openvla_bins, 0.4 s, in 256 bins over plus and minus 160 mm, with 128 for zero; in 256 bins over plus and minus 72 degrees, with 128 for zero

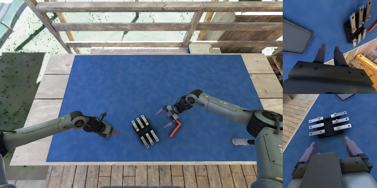R 141 181 786, -64 60 48, -50 -80 33, 94. L -182 271 777, 51 48 72, 83 -6 -55, 30. Base. Head 0 68. Camera 904, 0 -37 -93

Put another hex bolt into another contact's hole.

128 128 128 128 128 128 255 84 124 138 114 86 97 82 128 128 128 128 128
